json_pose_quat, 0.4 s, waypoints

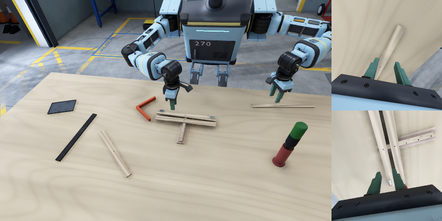R 537 -150 82, 0 0 -100, 100 -2 0, 30. L 378 352 62, 0 1 -100, -92 -38 0, 43. Base. Camera 1241 25 767, -68 -21 -70, -23 97 -7
{"right": {"position": [0.537, -0.150, 0.082], "rotation": [0.000, 0.715, 0.699, 0.000], "gripper": 0.030}, "left": {"position": [0.378, 0.352, 0.062], "rotation": [0.004, -0.831, 0.557, 0.001], "gripper": 0.043}, "base": [0.000, 0.000, 0.000]}

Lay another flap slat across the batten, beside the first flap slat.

{"right": {"position": [0.536, -0.150, 0.081]}, "left": {"position": [0.384, 0.342, 0.017], "rotation": [0.004, -0.759, 0.651, -0.004], "gripper": 0.041}}
